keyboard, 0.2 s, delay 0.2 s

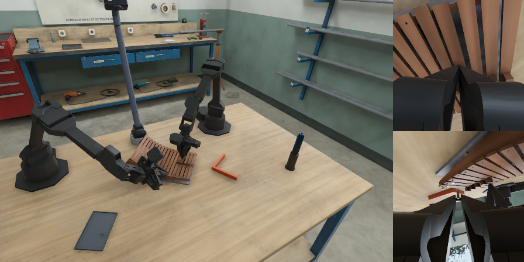R -101 660 686, 63 53 56, -57 -17 81, 6. L -42 703 845, -13 96 -24, 88 0 -48, 0. Camera 751, 2 54 84, 100 -4 0

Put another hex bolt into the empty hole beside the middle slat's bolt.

R> d7 f11 w9 q1 l3 x5
